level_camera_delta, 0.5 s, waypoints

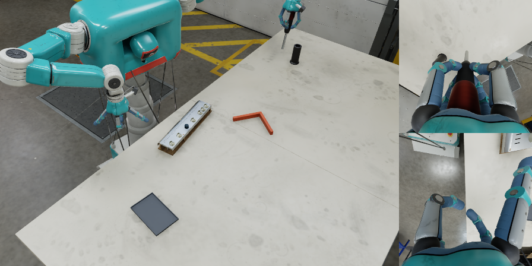R -291 952 1021, 0 100 0, 8 0 -100, 10, tips 0 -11 111, 97 0 108, 0 12 111, -93 0 111. L 413 841 1571, -6 99 -12, -50 -13 -86, 22, tips 0 19 121, 18 0 122, 0 -17 121, -18 0 121. Base. Camera 1091, 0 70 71, 100 0 0

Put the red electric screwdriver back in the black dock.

R500500500t500500500i500500500m500500500r497500497 L601507558516436492485t500479487i468501478m500531478r532501477 B500500500
